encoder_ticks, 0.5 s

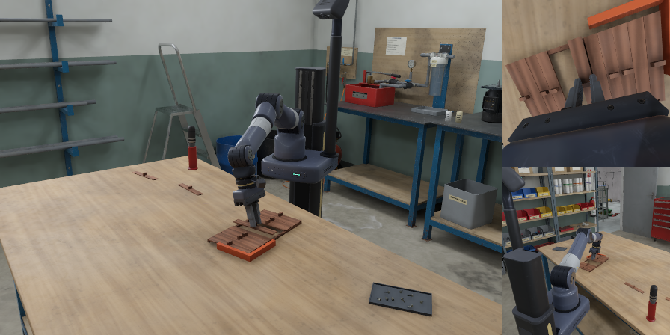R joints -10 75 29 15 72 -76, 719 173 44, 2 26 -97, 99 -15 -2, 17. Torso joints 455. Base. Camera 1920 819 660, -84 -46 -30, -48 88 0
1934,2902,2382,2221,2865,1188,17,455,0,0,2048

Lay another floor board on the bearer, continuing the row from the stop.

1936,2923,2361,2227,2879,1188,12,455,0,0,2048
